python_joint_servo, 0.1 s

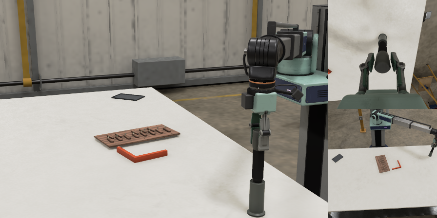R joints -52 96 263 263 0 -96 59, 658 770 199, 0 -1 -100, 13 99 -1, 44. Torso joints 600. Base. Camera 1272 1816 601, -31 -91 -26, -95 33 -1
arm.servo_j([-0.903, 1.669, 0.263, 0.263, -0.003, -1.673, 1.037])
arm.gripper.move(0.044)
torso.move(0.600)
base.move(0.000, 0.000, 0.000)

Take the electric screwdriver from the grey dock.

arm.servo_j([-0.903, 1.636, 0.262, 0.262, -0.003, -1.639, 1.038])
